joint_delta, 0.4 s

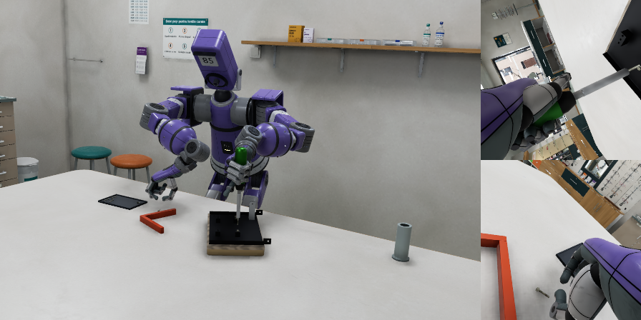R joints 125 1 -107 68 69 -107 139, 590 -38 791, 4 -10 -99, 31 -95 11, 4, tips 18 33 106, 18 61 108, 7 44 74, -10 40 66. L joints 113 43 -73 72 22 -46 -22, 793 350 958, 60 73 -32, -75 65 10, 0, tips 65 -95 79, 21 -31 72, 5 -28 60, -10 -25 55. Torso joints 295. Base. Camera 2004 725 1324, -92 -31 -23, -33 94 4

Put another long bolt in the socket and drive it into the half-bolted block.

R500500500501500500501499t500500500i500500500m500500500r500500500 L494498500496496503503500t499500501i501499494m500496498r499496496 B500500500
